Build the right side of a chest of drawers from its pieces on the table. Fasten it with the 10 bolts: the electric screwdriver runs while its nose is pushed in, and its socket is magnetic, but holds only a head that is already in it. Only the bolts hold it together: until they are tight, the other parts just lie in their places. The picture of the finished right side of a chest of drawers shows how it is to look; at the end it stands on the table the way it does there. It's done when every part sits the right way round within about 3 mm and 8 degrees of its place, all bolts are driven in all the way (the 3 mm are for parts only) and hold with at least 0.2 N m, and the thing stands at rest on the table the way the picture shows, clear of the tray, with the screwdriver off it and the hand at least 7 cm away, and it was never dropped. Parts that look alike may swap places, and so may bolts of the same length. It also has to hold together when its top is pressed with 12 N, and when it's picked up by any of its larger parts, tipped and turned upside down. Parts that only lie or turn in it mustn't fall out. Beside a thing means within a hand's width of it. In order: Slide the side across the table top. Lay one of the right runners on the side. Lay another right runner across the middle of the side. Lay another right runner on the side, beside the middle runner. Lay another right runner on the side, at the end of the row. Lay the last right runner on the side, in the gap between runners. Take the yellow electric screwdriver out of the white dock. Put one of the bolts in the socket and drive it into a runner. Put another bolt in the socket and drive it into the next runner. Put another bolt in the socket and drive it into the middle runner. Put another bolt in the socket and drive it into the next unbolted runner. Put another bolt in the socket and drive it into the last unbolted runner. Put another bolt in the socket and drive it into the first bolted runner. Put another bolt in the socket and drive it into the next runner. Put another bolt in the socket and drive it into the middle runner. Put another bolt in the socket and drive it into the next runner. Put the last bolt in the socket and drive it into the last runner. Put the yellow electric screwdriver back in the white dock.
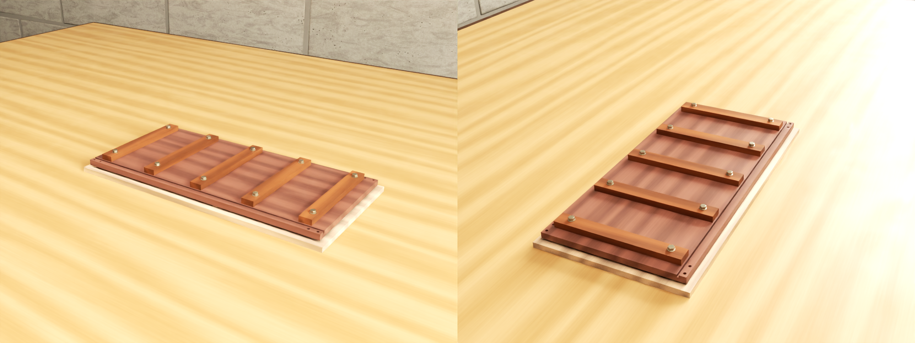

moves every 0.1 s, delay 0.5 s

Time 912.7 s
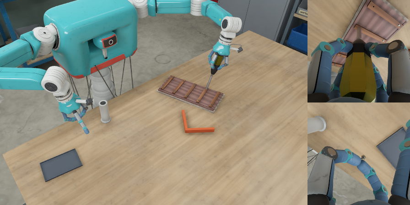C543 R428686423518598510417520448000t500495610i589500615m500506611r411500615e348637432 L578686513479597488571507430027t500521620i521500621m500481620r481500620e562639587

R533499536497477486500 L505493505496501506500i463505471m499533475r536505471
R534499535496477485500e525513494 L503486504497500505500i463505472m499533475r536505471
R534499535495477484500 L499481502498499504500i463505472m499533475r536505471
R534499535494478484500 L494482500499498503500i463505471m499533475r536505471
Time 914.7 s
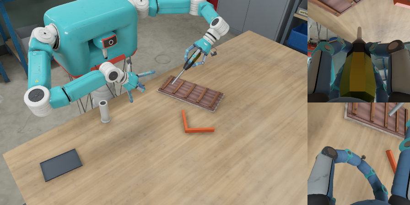C543 R490698484562568538551501414000t500495610i589500615m500506611r411500615e393668430 L544679511436567463576544452027t500521620i521500621m500481620r481500620e562646602

L476494490i463505471m499533475r536505471
L481495490i463505471m499533475r536505471
L486496492i463505471m499533475r536505471
L489496494i463505471m499533475r536505471
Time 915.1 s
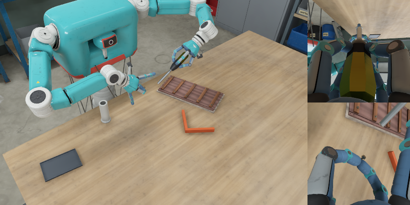C543 R490700485563568538552500414000t500495610i589500615m500506611r411500615e394670430 L529679509431559459572556459027t500521620i521500621m500482620r481500620e562648603

L493497496i463505471m499533475r536505471
L497498498i463505471m499533475r536505471
Li463505471m499533475r536505471
Li463505471m499533475r536505471
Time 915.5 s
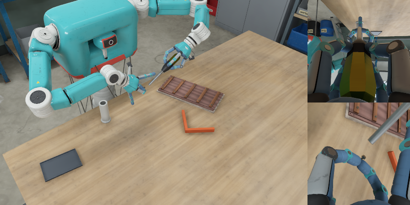C543 R490700485563568538551500414000t500495610i589500615m500506611r411500615e393671430 L520678504430558458571558460027t500521620i521500621m500482620r481500620e562647599

L499497501i463505471m499533475r536505471
Li463505471m499533475r536505471
Li463505471m499533475r536505471
Li463505471m499533475r536505471
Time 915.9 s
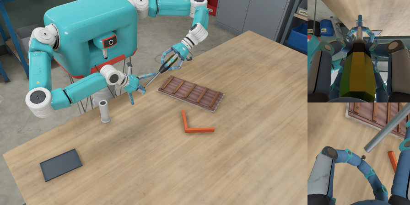C543 R490700485563568538551500414000t500495610i589500615m500506611r411500615e393671430 L517678502430558459571558460027t500521620i521500621m500482620r481500620e562647596

Li463505471m499533475r536505471
Li463505471m499533475r536505471
Li463505471m499533475r536505471
Li463505471m499533475r536505471
Li463505471m499533475r536505471
Li463505471m499533475r536505471
Rt500501500 Li463505471m499533475r536505471
Li463505471m499533475r536505471
Li463505471m499533475r536505471
Rt500501499 Li463505471m499533475r536505471
Rt500502499m500497498 Li463505471m499533475r536505471
Li463505471m499533475r536505471
Li463505471m499533475r536505471
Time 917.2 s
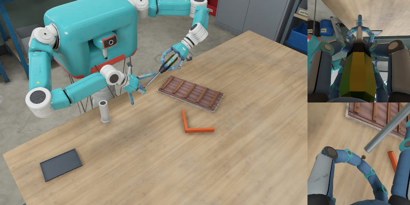C543 R490700485563568538551500414000t500495611i589500615m500506611r411500615e393671430 L517678502430558458571558460027t500521620i521500621m500482620r481500620e562647596

Li463505471m499533475r536505471
Li463505471m499533475r536505471
Li463505471m499533475r536505471
Rt500502498 Li463505471m499533475r536505471
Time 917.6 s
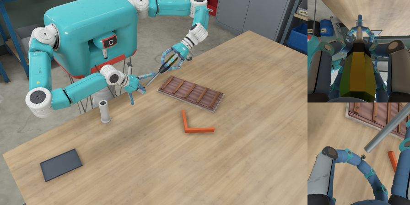C543 R490700485563568538551500414000t500495611i589500615m500506610r411500615e393671430 L517678502430558458571558460027t500521620i521500621m500482620r481500620e562647596

Li463505471m499533475r536505471
Li463505471m499533475r536505471
Li463505471m499533475r536505471
Li463505471m499533475r536505471
Li463505471m499533475r536505471
Li463505471m499533475r536505471
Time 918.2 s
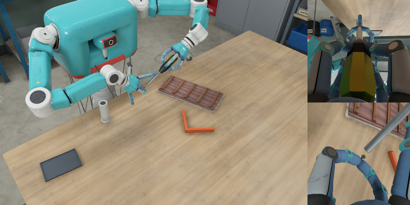C543 R490700485563568538551500414000t500495611i589500615m500506611r411500615e393671430 L517678502430558458571558460027t500521620i521500621m500482620r481500620e562647596

Li463505471m499533475r536505471
Li463505471m499533475r536505471
Li463505471m499533475r536505471
Li463505471m499533475r536505471
Li463505471m499533475r536505471
Li463505471m499533475r536505471
Li463505471m499533475r536505471
L500497501495504497500i463505471m499533475r536505471
L499497500487510493500i463505471m499533475r536505471
Rm500497499 L499497499479517487500i463505471m499533475r536505471
L498497499472523483500i463505471m499533475r536505471
L498497499474522485500i463505471m499533475r536505471
Rm500497498 L497498499481516489500i463505471m499533475r536505471
